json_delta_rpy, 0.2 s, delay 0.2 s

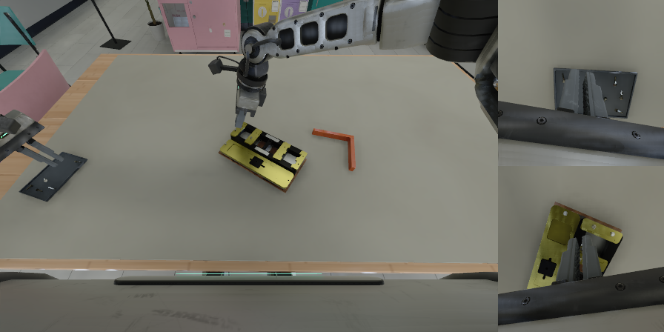R 500 29 100, 0 25 -97, 100 0 0, 6. L 386 521 73, 0 -19 -98, -89 45 -9, 8. Base. Head 0 57. Camera 110 0 465, 55 0 -84, 0 -100 0

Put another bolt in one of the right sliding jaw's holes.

{"right": {"position": {"x": 2.8, "y": -11.5, "z": -8.8}, "rotation": {"roll": -2.5, "pitch": 0.1, "yaw": 0.1}, "grip": 0.00}, "left": {"position": {"x": -5.5, "y": 25.2, "z": -4.0}, "rotation": {"roll": 3.5, "pitch": 0.2, "yaw": -2.8}, "grip": 0.08}}
